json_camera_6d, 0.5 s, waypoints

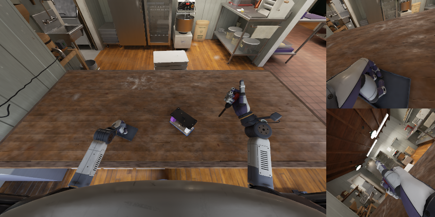R 293 -82 525, -87 -48 11, 47 -78 41, 0, tips 68 94 80, 22 40 75, 5 33 60, -12 30 58, -27 40 69. L -260 145 771, 34 46 82, 37 74 -57, 3, tips 17 -34 106, 18 -60 108, 7 -44 74, -10 -40 66, -21 -39 59. Base. Head 0 52. Camera 697, 0 -61 -79
{"right": {"position": [0.293, -0.082, 0.525], "rotation": [0.112, -0.408, -0.906, 0.474, -0.779, 0.409], "gripper": 0.000, "thumb": [0.068, 0.094, 0.080], "index": [0.022, 0.040, 0.075], "middle": [0.005, 0.033, 0.060], "ring": [-0.012, 0.030, 0.058], "little": [-0.027, 0.040, 0.069]}, "left": {"position": [-0.260, 0.145, 0.771], "rotation": [0.862, -0.501, -0.082, 0.373, 0.736, -0.565], "gripper": 0.003, "thumb": [0.017, -0.034, 0.106], "index": [0.018, -0.060, 0.108], "middle": [0.007, -0.044, 0.074], "ring": [-0.010, -0.040, 0.066], "little": [-0.021, -0.039, 0.059]}, "base": [0.000, 0.000, 0.000], "head": [-0.001, 0.909]}

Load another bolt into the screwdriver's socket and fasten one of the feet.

{"right": {"position": [0.293, -0.083, 0.525], "rotation": [0.108, -0.409, -0.906, 0.474, -0.780, 0.409], "gripper": 0.000, "thumb": [0.065, 0.096, 0.080], "index": [0.022, 0.041, 0.072], "middle": [0.005, 0.035, 0.057], "ring": [-0.012, 0.032, 0.055], "little": [-0.028, 0.041, 0.069]}, "left": {"position": [-0.260, 0.150, 0.776], "rotation": [0.862, -0.501, -0.083, 0.374, 0.736, -0.565], "gripper": 0.001, "thumb": [0.019, -0.039, 0.104], "index": [0.019, -0.054, 0.106], "middle": [0.007, -0.044, 0.069], "ring": [-0.010, -0.040, 0.060], "little": [-0.020, -0.039, 0.055]}, "base": [0.000, 0.000, 0.000], "head": [-0.002, 0.908]}
